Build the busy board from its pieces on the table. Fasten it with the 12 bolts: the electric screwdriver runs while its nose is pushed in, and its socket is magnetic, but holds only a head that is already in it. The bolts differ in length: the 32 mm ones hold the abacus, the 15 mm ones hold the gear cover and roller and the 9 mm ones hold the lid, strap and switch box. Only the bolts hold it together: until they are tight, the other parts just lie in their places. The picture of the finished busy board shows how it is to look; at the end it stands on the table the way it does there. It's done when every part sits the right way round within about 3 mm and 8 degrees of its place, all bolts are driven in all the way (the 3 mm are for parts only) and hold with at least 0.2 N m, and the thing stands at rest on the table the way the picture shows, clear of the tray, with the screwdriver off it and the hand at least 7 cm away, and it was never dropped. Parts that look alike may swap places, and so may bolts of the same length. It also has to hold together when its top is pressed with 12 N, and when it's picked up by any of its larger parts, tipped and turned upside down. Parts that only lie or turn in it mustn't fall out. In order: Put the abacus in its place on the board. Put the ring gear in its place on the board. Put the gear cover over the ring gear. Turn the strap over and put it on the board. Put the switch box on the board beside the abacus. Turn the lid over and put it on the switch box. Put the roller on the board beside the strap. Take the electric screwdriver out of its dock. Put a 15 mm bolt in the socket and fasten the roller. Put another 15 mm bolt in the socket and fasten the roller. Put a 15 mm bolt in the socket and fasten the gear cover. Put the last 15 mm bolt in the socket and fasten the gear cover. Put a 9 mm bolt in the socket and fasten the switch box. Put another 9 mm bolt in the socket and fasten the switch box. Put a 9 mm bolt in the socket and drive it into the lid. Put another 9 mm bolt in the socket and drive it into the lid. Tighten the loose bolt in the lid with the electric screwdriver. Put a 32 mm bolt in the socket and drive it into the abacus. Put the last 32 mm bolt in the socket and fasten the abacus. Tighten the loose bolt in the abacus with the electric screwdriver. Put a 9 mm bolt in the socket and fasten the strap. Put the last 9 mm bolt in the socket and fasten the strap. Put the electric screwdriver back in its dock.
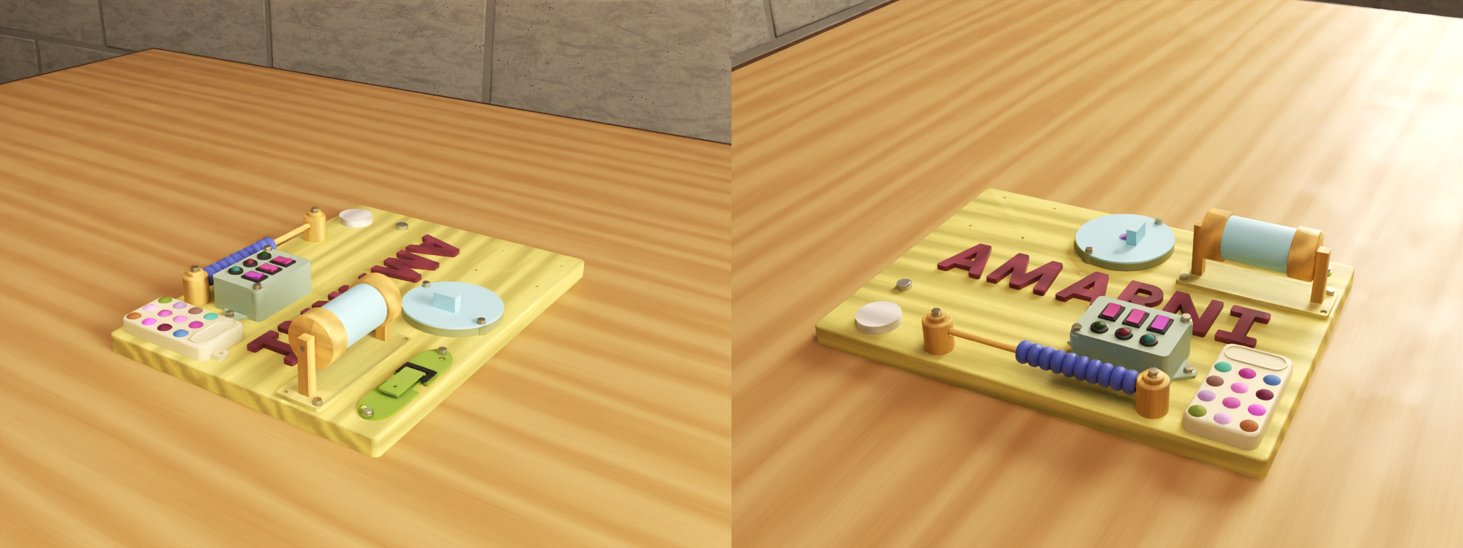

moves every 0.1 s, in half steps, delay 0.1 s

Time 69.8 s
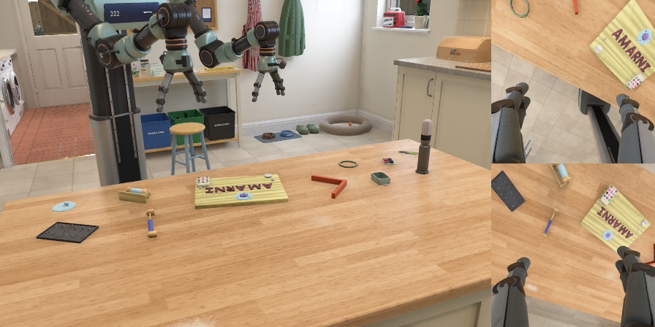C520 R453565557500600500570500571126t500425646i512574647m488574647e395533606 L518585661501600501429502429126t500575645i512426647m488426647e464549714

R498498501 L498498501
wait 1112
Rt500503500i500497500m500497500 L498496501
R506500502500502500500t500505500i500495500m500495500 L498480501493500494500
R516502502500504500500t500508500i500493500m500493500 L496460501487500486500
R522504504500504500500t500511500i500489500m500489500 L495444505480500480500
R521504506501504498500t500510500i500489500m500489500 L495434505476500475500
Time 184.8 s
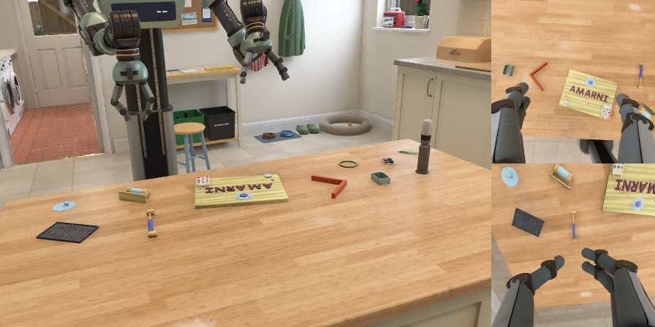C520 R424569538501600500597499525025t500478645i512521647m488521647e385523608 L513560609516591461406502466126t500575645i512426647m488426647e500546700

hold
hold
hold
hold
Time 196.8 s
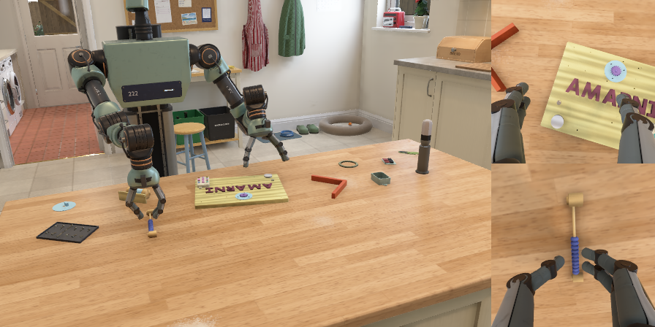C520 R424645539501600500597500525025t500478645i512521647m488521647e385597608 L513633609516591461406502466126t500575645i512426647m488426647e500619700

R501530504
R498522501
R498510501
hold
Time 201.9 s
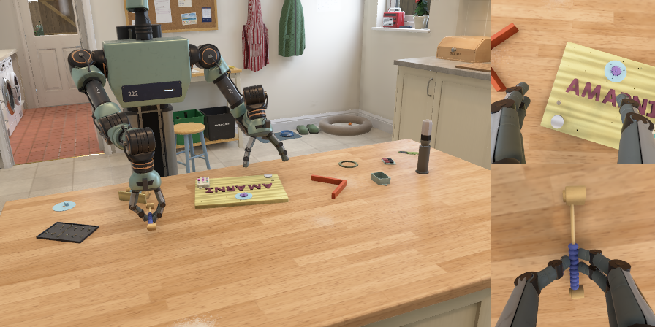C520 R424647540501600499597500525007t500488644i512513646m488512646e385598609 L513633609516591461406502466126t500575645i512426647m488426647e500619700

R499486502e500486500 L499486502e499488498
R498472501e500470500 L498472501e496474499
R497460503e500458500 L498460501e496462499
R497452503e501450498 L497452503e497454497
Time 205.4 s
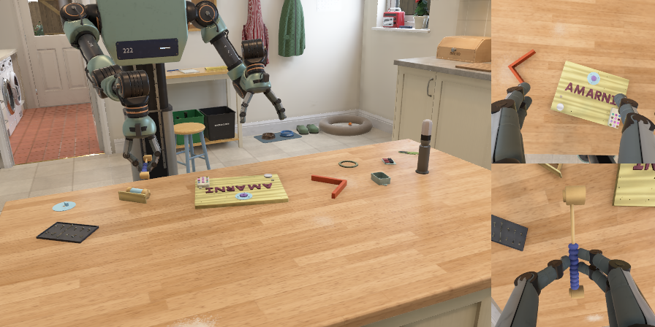C520 R425607541502600501599498514007t500488644i512513646m488512646e385558610 L510594608512592462406498466124t500570647i512429648m488429648e497580698

R509508521514560493500 L422524460510502540500t500475502i500520503m500520503
R511508522514560493500 L416526459511502542500t500478498i500518500m500518500
R511508522514558493500 L415526463510502542500t500491498i500509499m500509499
R510508523516560494500 L414526465509502544500t500488495i500511497m500511497
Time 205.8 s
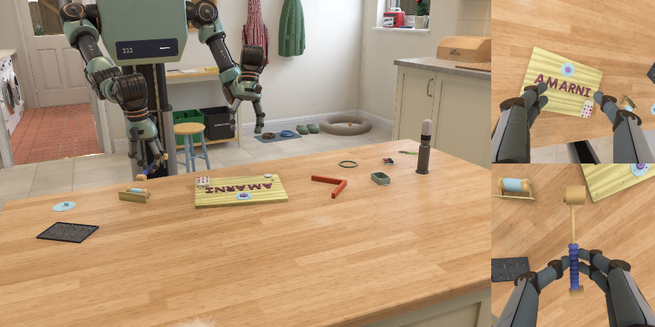C520 R428609544509599507595493470007t500488644i512513646m488512646e384560610 L494599600484594469410474466066t500538651i512455652m488455652e487584685

R508508523519562497500 L414528465509502544500t500492494i500509496m500509496
R508508523519560497500 L415530463509502544500t500501496i500487496m500487496
R510508523519560499500 L413532460509502544500t500504499i500489498m500489498
R510508523521558499500 L419530462510500542500t500503500i500498498m500498498
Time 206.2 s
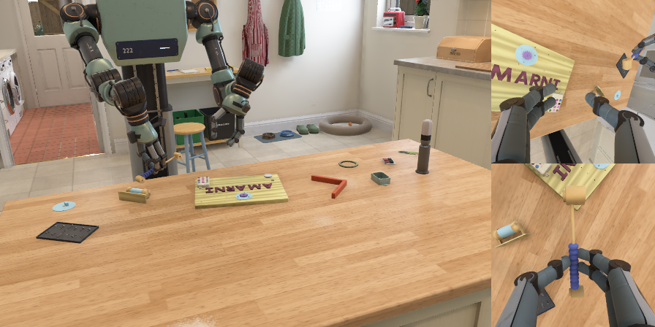C520 R430612549517597515572498430007t500488644i512513646m488512646e382562611 L474606592454585476422448465047t500528645i512464648m488464648e478584676

R510508523523558500500 L422530465510500540500t500496500i500510499m500510499
R508506523522558502500 L428530466509502537500i500511499m500511499
R509506521524556502500 L439524473506502531500t500495500i500512500m500512500
R509508521526556503500 L455514482505500522500t500495500i500512500m500512500
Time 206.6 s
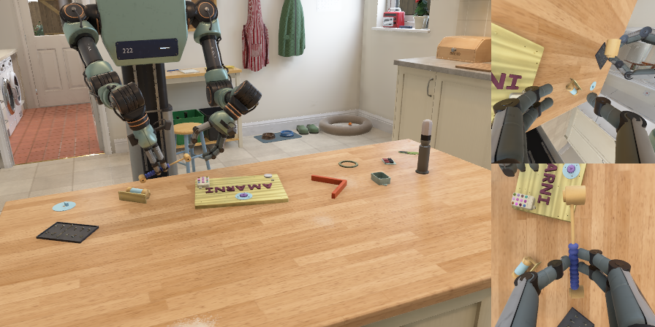C520 R433614553525594521535512407007t500489644i512513646m488512646e381564613 L456613583429569483441430461048t500528645i512463646m488463646e472582667

R509508521528558505500 L473506491501500513500t500496500i500512500m500512500
R509508521527556507500 L490500497t500498500i500501500m500501500
R510508523527554507500 Lt500488497i500507498m500507498
R512508526530554506500 Lt500478492i500514496m500514496
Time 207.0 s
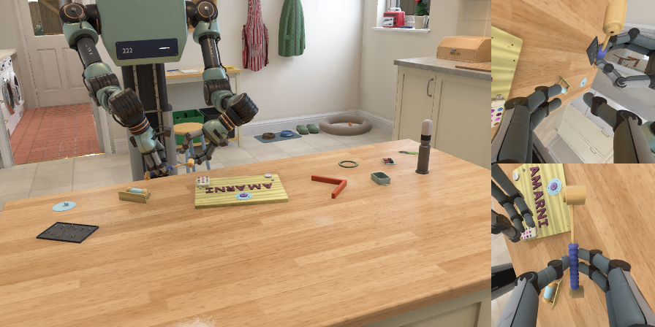C520 R435616557532591528493532405007t500489644i512513646m488512646e380565613 L449614580422561485449424460031t500524645i512475646m488475646e470581664

R510508525531554508500 Lt500474489i500519494m500519494
R508506523530552510500 Lt500508503i500499502m500499502
R511508522532554511500 Li500493504m500493504
R511508522533552509500 Li500491504m500491504
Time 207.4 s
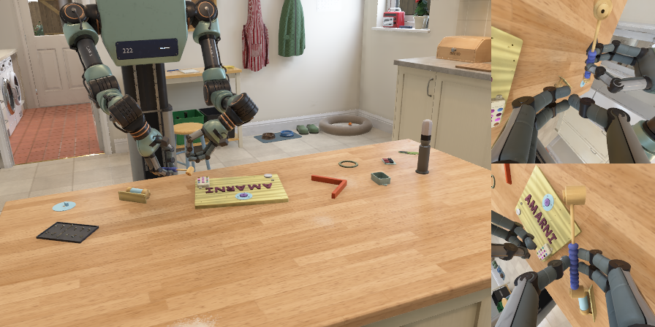C520 R437619562539586534455550426007t500489644i512513646m488512646e379567615 L449614580422561485449424460000t500503638i512488643m488488643e470581664

R511508522534550511500
R511506522536548512500
R509504521532544511500
R506504518527536509500
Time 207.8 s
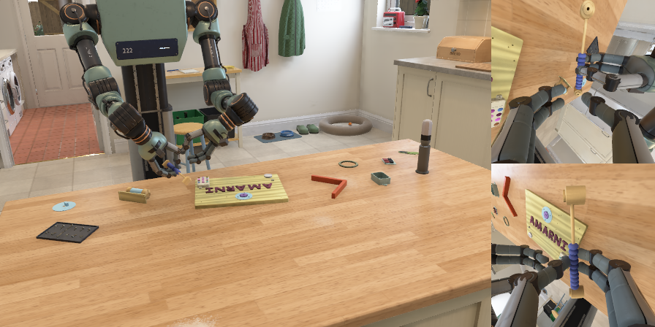C520 R440621567546580539429559463007t500489644i512513646m488512646e378569616 L449614580422561485449424460025t500521646i512479647m488479647e470581664

R503502511515522506500
R501500504
hold
hold
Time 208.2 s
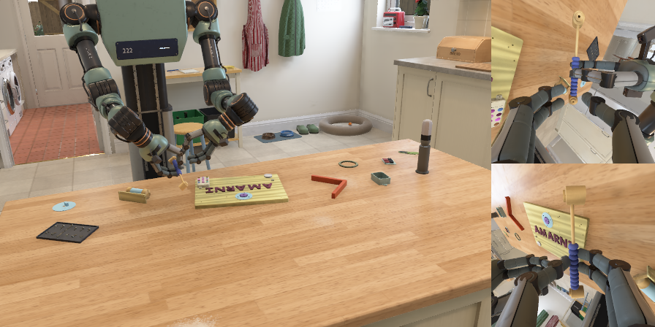C520 R440622569549577541421559484007t500489644i512513646m488512646e377570618 L449614580422561485449424460025t500522646i512479647m488479647e470581664

L499498502
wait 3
B500496500
B500486500
B499479500
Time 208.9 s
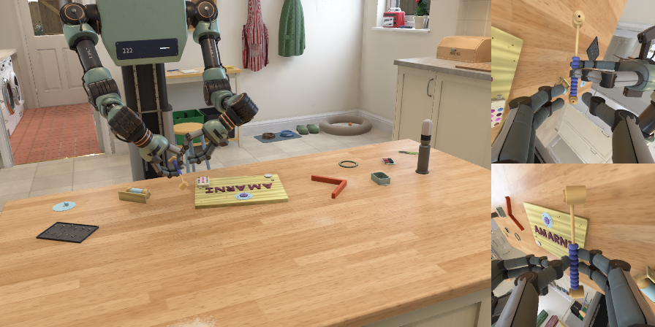C520 R440622569549577540421559484007t500489644i512513646m488512646e377570618 L449614580422561485449424460025t500522646i512479647m488479647e469581664

B499481500
hold
hold
hold
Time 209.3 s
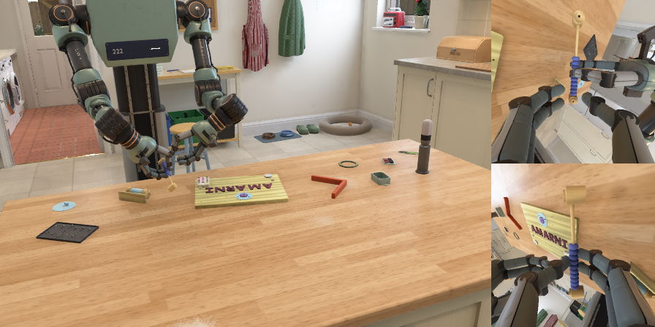C520 R432622566550577541421560484007t500489644i512513646m488512646e370570615 L440614577423562485448425459025t500522646i512479647m488479647e463581662

hold
hold
hold
hold
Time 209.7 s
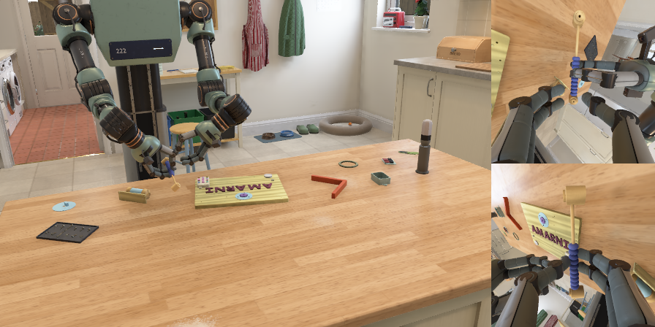C520 R435622567549577540421559484007t500489644i512513646m488512646e371570616 L444615578422561485449424460025t500522646i512479647m488479647e463581662

hold
hold
hold
hold
